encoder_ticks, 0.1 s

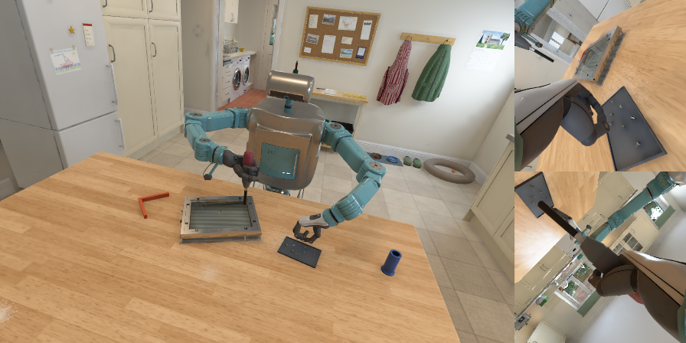R joints 111 29 -93 67 1 41 3, 698 0 1080, 74 68 -2, -68 74 -1, 0, tips 35 62 103, 19 35 71, 5 34 71. L joints 92 39 -78 65 117 -66 -79, 638 192 815, 17 -9 -98, 5 100 -8, 0, tips 18 -39 106, 19 -52 108, 7 -43 70. Torso joints 170. Base. Camera 1406 153 1501, -86 -18 -48, -26 96 10
3306,2373,989,2813,2062,2512,2088,0,35,62,103,19,35,71,5,34,71,3091,2489,1157,2789,3385,1298,1145,0,18,-39,106,19,-52,108,7,-43,70,170,0,0,2048

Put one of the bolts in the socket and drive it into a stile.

3345,2386,982,2887,2054,2499,2127,0,34,65,102,22,47,56,5,43,57,3059,2529,1193,2889,3392,1349,1094,0,18,-40,105,19,-51,107,7,-43,70,170,0,0,2048
